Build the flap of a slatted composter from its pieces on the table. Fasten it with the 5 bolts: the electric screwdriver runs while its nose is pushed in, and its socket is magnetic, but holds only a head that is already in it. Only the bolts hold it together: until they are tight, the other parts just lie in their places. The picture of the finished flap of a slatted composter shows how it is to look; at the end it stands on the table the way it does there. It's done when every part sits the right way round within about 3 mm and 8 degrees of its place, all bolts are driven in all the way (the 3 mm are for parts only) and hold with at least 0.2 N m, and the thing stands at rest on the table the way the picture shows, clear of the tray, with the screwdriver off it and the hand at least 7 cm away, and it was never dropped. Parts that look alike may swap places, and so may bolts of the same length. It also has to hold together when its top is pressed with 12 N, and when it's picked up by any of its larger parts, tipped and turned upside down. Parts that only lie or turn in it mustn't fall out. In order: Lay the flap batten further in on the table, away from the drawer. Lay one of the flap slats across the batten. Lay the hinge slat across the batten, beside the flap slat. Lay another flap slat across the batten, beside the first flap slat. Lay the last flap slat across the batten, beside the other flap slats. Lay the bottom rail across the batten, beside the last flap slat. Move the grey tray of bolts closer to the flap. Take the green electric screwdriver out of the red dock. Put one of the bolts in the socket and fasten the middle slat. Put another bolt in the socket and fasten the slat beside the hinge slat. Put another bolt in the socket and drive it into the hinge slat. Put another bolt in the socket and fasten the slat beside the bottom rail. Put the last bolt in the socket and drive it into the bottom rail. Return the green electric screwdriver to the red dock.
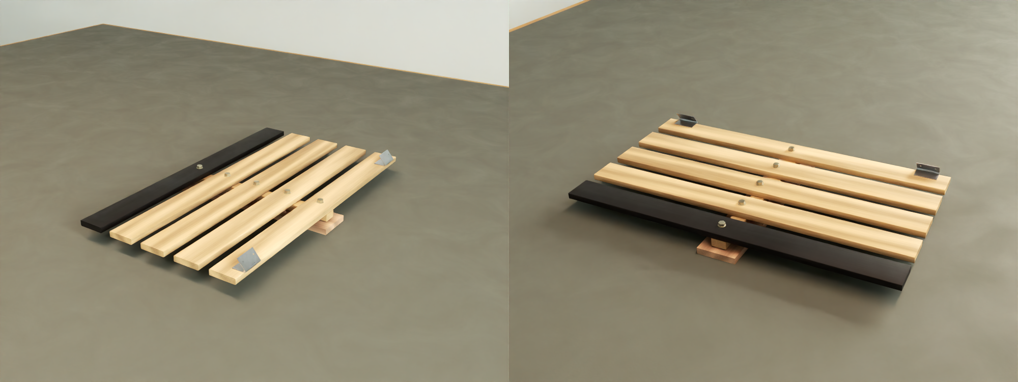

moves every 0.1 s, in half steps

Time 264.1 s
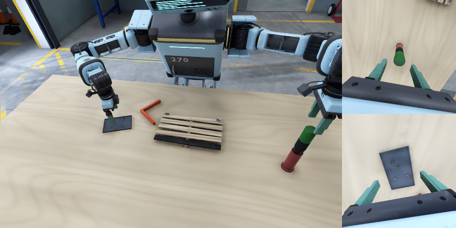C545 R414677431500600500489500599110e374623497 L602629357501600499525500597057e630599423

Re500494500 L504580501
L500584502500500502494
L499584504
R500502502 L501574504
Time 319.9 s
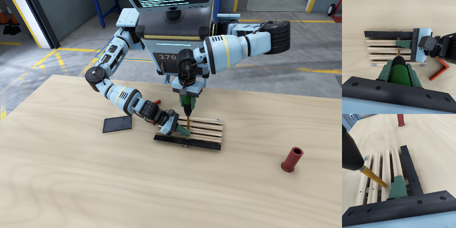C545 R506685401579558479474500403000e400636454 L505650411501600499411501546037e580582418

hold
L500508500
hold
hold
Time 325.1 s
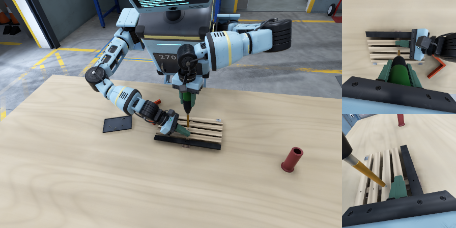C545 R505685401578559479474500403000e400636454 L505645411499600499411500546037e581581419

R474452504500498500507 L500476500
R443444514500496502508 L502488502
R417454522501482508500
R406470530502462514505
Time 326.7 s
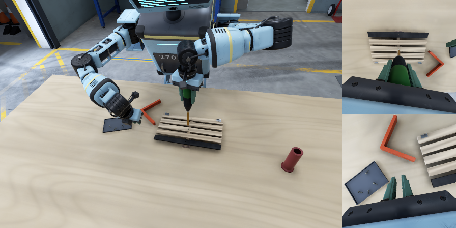C545 R442678419511592539597499475015e388619458 L505642411499600499411500546037e582580419

R425506515476430504500
R425504513476430500500
R425504511477430496500
R424504509479428493504
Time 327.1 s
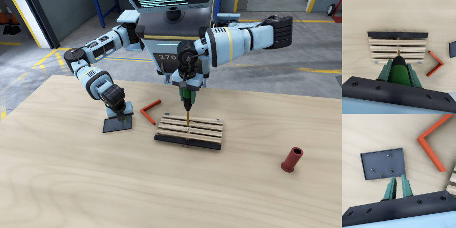C545 R426679422494597522596500527015e378616467 L505642411499600499411500546037e582579420

R428506508478430492500
R433506509480430487500e445494572
R439514510484434487500
R447524509487442486500
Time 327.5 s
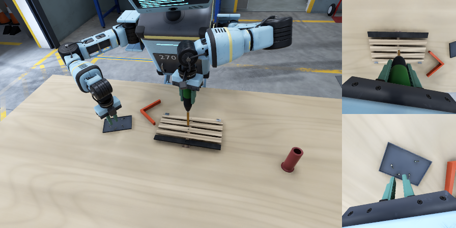C545 R411681424496600504570500571019e366615482 L505642411499600499411500546037e582579420

R465534508492460489500
R487538504495482495500
R500528500498496500504
R502512500
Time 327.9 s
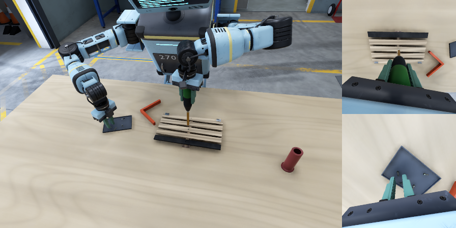C545 R407687424500600500556500583019e363619487 L505642411499600499411500546037e582579420

L500498500
R500502500500500500497
hold
R500500500
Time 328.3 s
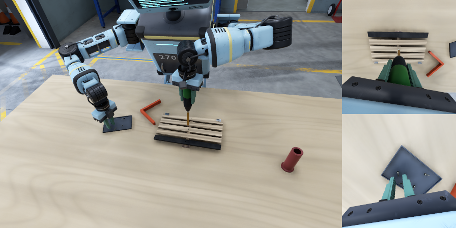C545 R407688424500600500556500583020e364619487 L505642411499600499411500546037e582579420

hold
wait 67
R500500500500502500497
R498502500500506500507
R498504500500510500506
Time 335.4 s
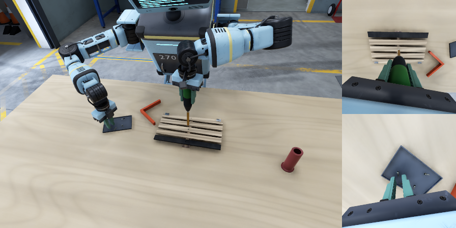C545 R406688424500600500558500581016e364619487 L505642411499600499411500546037e582579420

R498504498500512500500
R498504498500512500497
R500504498500510500500
R500506500500510500500
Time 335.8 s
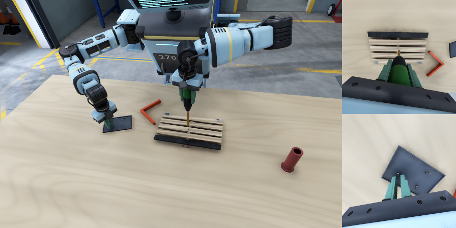C545 R406689424500600500565500576011e364619487 L505642411499600499411500546037e582579420

R500506500
R500508500500504500500
R500508500
R500508500
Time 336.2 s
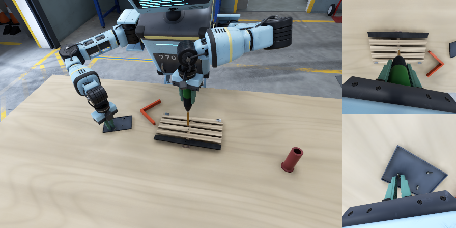C545 R406691424500600500567500574011e364620487 L505642411499600499411500546037e582579420

R500508500
R500508500
R500500500
hold
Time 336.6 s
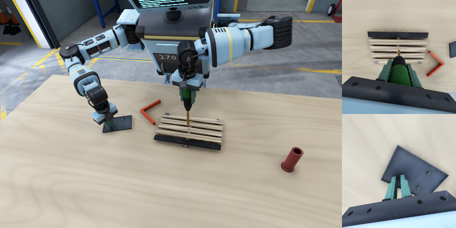C545 R406691424500600500567500574011e364621487 L505642411499600499411500546037e582579420

hold
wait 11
R500500500500500500489
hold
hold
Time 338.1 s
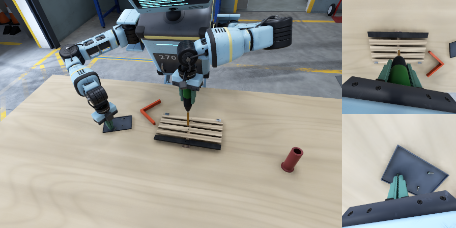C545 R406691424500600500567500574002e364621487 L505642411499600499411500546037e582579420

hold
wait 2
R500492502
R502468502
R504448501503508504500
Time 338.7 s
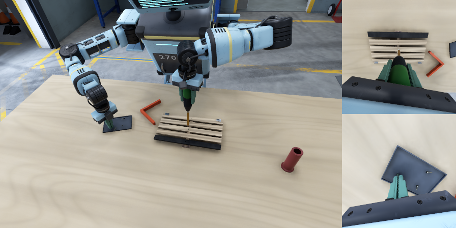C545 R406689424500600500567500574001e364620487 L505642411500600499411500546037e582579420

R511446504514532512500
R519458507523552516500
R523472506527562518500
R526484508531564517500e539490441
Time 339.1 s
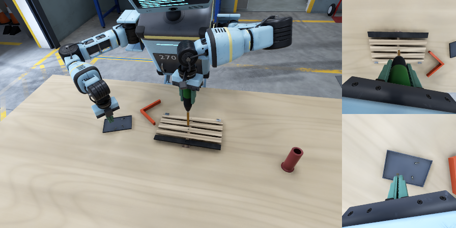C545 R410679425492599515588499548001e368617479 L505642411500600499411500546037e582579420

R528490509533562513500 L500498502
R530492511534562508500
R531494513533562504500
R532492511535562500500
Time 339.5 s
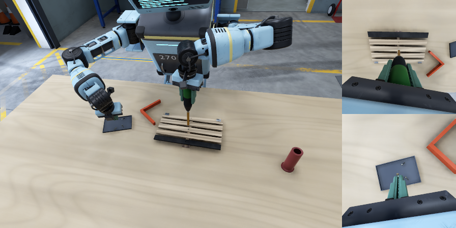C545 R416677428499591542600500503001e376617469 L505642411499600499411500546037e582579420

R536492508534564496500
R538492508533564492500e509514492
R539492505531564489500
R539490502530562485500
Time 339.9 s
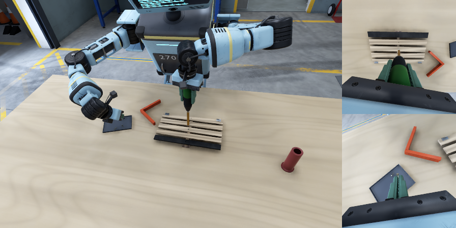C545 R424675429527577557590500457001e378621467 L505642411499600499411500546037e582579420

R539488502529562479500
R540488497525564478500 L494494501
R540486495522562476500 L474482502
R539486493520560472500e468520548 L450468506
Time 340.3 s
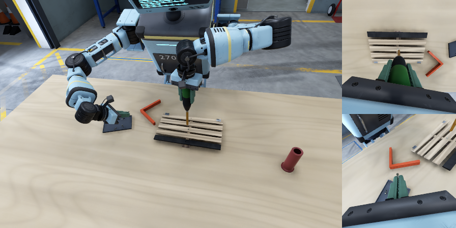C545 R433673429564559549561500421001e373627474 L503641411499600499411500546037e580579419

R539488489515560471500 L431456512
R538488487511560472500 L419448514e421470501
R540488487507558470500 L416444516
R540488487505556471500 L414444519
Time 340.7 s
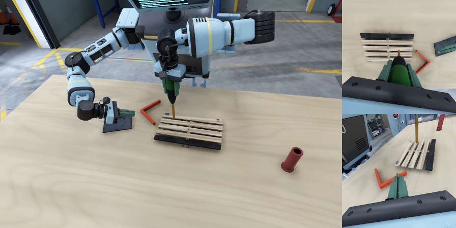C545 R442670426590539520521500402001e367631486 L487630414500600499411500546037e564573419

R542490485501552471500e483546568 L416450516e416476516
R546488482498548474500e494560562 L415454514
R557490480496540478500e507562543 L419468514
R561490479497532484500e516556522 L427484514
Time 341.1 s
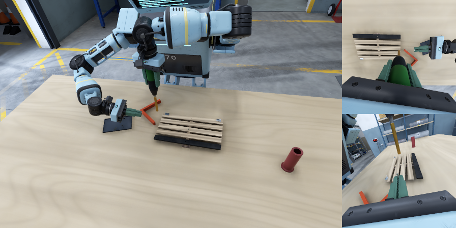C545 R452668422597521487487500401001e365642497 L468621417500600500411500546037e545569423

R554492483496522489500 L445500511
R538496487497512492500 L465508508
L484504503
R506500499
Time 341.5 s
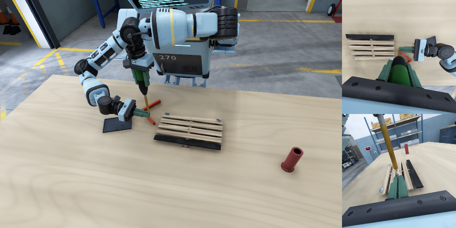C545 R460667419596515476476501403001e368648498 L460622419500600499411500546037e537570425

hold
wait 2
L500498500
R500500500500502500500
hold
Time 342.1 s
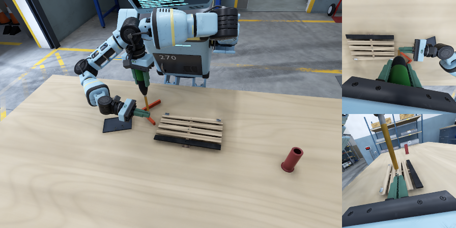C545 R460667419596515476476500403001e368648498 L460622419499600499411500546037e537570425

hold
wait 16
L500500502
L502508502
L502512502
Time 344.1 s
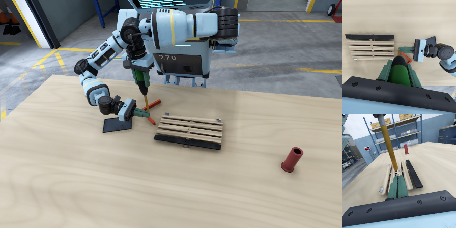C545 R460667419596515476475500403001e368648498 L460623419499600499411500546037e537571424

L502510500
L500508500
L498506500
L498504502
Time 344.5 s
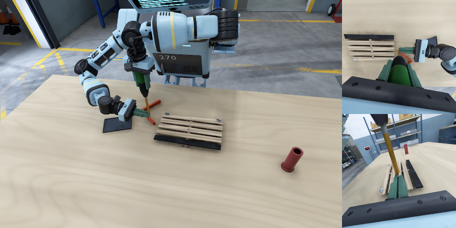C545 R460667419596515476475500403001e368648498 L460626419499600499411500546037e537572424

L498502502
L500502500
hold
L500500500500506500500
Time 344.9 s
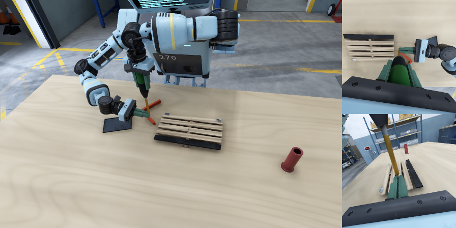C545 R460667419596515476475500403001e368648498 L460626419500600500411500546037e537572424

L500500500500518500500
L500500502500526500500
L500500502500528500500e500502498
L500500502500530500500
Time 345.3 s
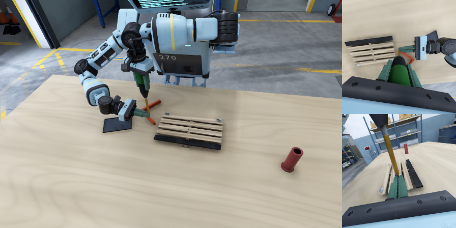C545 R460667419596515476475500403001e368648498 L460626419500600500420500560037e537573423

L500500500500530500500
L500500500500530500500
L500500500500530500500
L500500500500530500500
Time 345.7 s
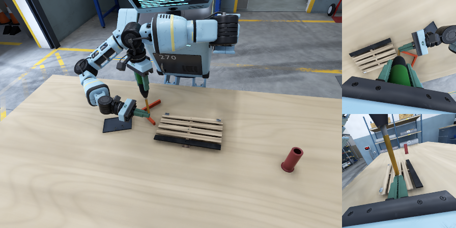C545 R460667419596515476475500403001e368648498 L460626419500600499435500576037e537575422

L500500500500530500500e498502500
L500500500500530500500
L500500500500530500500
R500496500 L500498500500530500500
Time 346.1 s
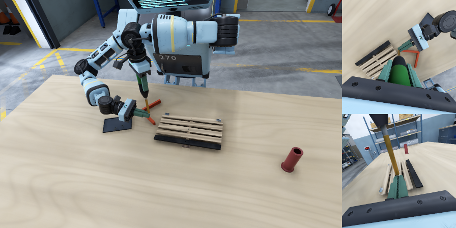C545 R460667419596515476475500403001e368648498 L460626419500600500454500589037e537576422

L500500500500528500500
L500500502500528500500
L500500502500530500500
L500500500500530500500e498502498
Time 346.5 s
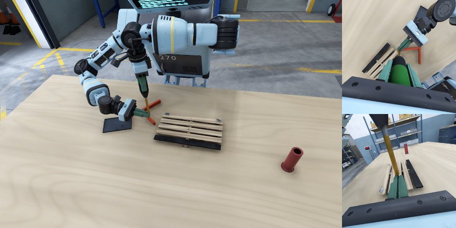C545 R460667419596515476475500403001e368648498 L460626419500600499475500597037e537578421

L500500500500530500500
L500498500500530500500
L500498502500530500500
L500498502500528500500
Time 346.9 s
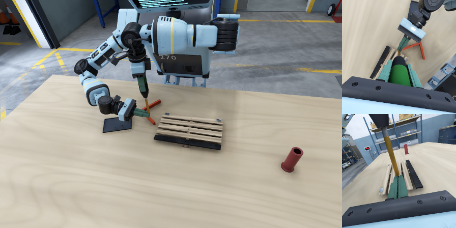C545 R460667419596515476475500403001e368648498 L460626419500600500497500600037e537579420

L500498502500528500500
L500498500500530500500
L500498500502530500500e500500500
L500498500500524500500
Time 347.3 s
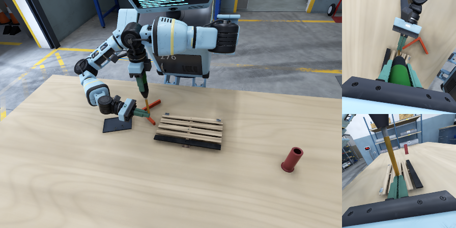C545 R460667419596515476475500403001e368648498 L460627419500600500519500598037e537580420

L500498502500514500500
hold
hold
L500496500
